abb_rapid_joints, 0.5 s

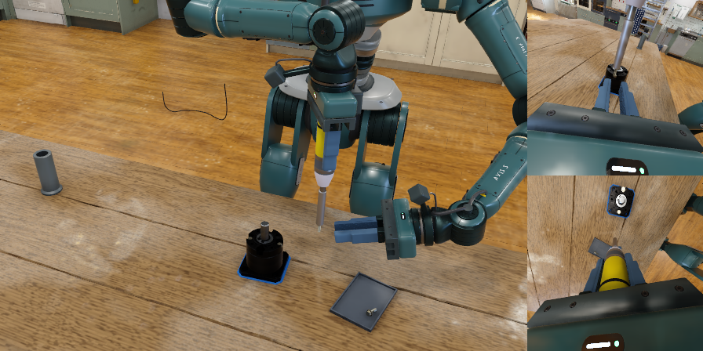R joints 82 -5 -80 69 -101 96 -47, 459 100 263, 0 0 -100, -86 -50 0, 34. L joints 17 44 -43 82 -42 50 -106, 446 138 108, 25 -95 -20, -97 -26 1, 16. Torso joints 465. Base. Camera 1140 262 676, -78 -31 -55, -37 93 1
T_ROB_R: MoveAbsJ [81.9,-5.3,-80.5,69.3,-101.2,96.5,-46.9], vmax, fine, tool0;
T_ROB_R: g_MoveTo 33.9;
T_ROB_L: MoveAbsJ [17.2,44.1,-43.0,81.8,-42.0,49.6,-105.6], vmax, fine, tool0;
T_ROB_L: g_MoveTo 16.3;
Set_torso [465.1];
Set_base [0.0,0.0,0.0];

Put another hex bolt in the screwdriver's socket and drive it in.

T_ROB_R: MoveAbsJ [79.5,7.2,-81.0,75.5,-102.1,94.5,-53.1], vmax, fine, tool0;
T_ROB_R: g_MoveTo 22.4;
T_ROB_L: MoveAbsJ [17.2,44.0,-43.0,81.7,-42.1,49.6,-105.7], vmax, fine, tool0;
Set_base [-0.2,0.2,0.0];
